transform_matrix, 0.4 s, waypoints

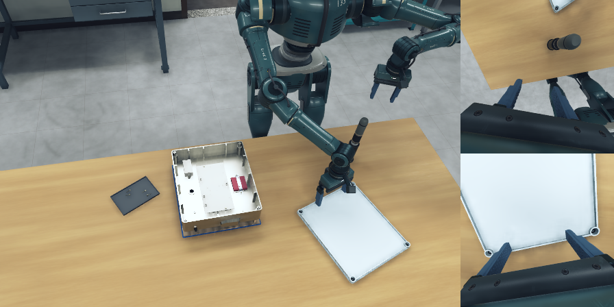R 568 -13 803, 11 3 -99, 32 -95 0, 110. L 324 215 1023, 0 0 -100, -42 -91 0, 60. Base. Camera 1215 -565 1978, -60 15 -79, 20 98 4
right matrix: 0.941 0.320 0.113 0.568 0.318 -0.947 0.034 -0.013 0.118 0.004 -0.993 0.803; gripper: 0.110
left matrix: 0.908 -0.420 0.001 0.324 -0.420 -0.908 0.000 0.215 0.001 -0.001 -1.000 1.023; gripper: 0.060
base: 0.000 0.000 0.000

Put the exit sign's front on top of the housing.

right matrix: 0.940 0.321 0.114 0.560 0.319 -0.947 0.034 -0.017 0.119 0.004 -0.993 0.782
left matrix: 0.907 -0.420 0.001 0.324 -0.420 -0.907 0.001 0.215 0.001 -0.001 -1.000 1.023
